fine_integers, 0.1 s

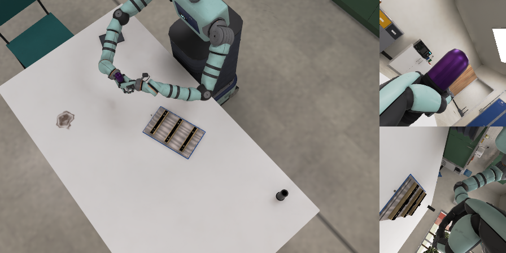R 605 77 176, 45 83 -32, -88 48 0, 0, tips 15 34 90, 16 45 91, 6 36 58. L 617 37 365, 3 -98 17, -100 -4 0, 0, tips 30 -53 87, 17 -28 65, 5 -26 63. Base. Camera 829 980 1909, -19 -29 -94, -76 64 -5
60487,7724,17631,-10043,16920,7228,0,1456,3357,9042,1577,4460,9146,577,3620,5838,61688,3730,36519,11020,-10658,13155,0,3042,-5284,8681,1674,-2797,6507,479,-2584,6310,0,0,0

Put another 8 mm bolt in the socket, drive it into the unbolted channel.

60459,7701,17633,-10042,16916,7226,0,1432,3455,9052,1581,4289,9026,574,3676,5789,61797,3507,35274,11255,-10557,13247,0,2809,-6316,8024,1773,-3697,4107,491,-3886,4707,2,-15,0
